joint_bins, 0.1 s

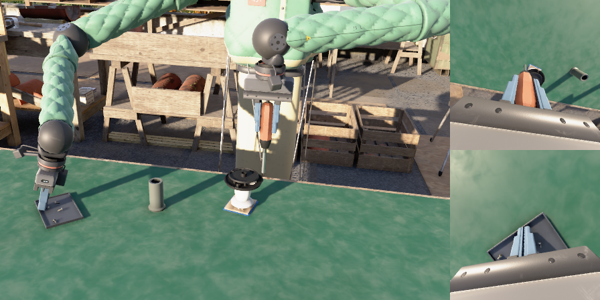R joints 56 51 -74 78 54 -76 101, 852 -521 18, 10 -27 -96, -94 -34 0, 1. L joints 88 34 -95 100 87 -84 67, 784 68 282, 0 1 -100, 0 -100 -1, 29. Torso joints 781. Base. Camera 1753 144 668, -89 -16 -42, -19 98 3

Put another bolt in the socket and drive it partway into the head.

128 128 128 128 128 128 128 1 128 128 128 128 128 128 128 0 128 128 128 128
